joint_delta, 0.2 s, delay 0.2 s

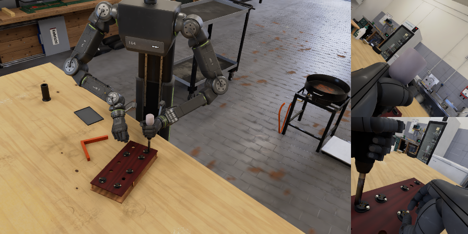R joints 30 26 -73 98 -7 -44 84, 469 35 848, 16 41 -90, 96 15 24, 2, tips 14 29 90, 15 50 92, 5 37 62, -8 34 55, -18 33 50. L joints 4 35 -46 98 -108 -30 -137, 486 87 953, 50 -86 6, -85 -50 -13, 0, tips 30 -55 85, 17 -31 58, 5 -29 58, -7 -26 56, -18 -25 53. Torso joints 817. Base. Camera 1541 431 1787, -81 -14 -57, -22 97 8

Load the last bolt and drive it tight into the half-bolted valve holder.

R501500500499501501500500t501500500i500500500m499500500r500500500l500500500 L507497489485486487520500t498496498i500492488m500492490r498491488l500492485 B500500500
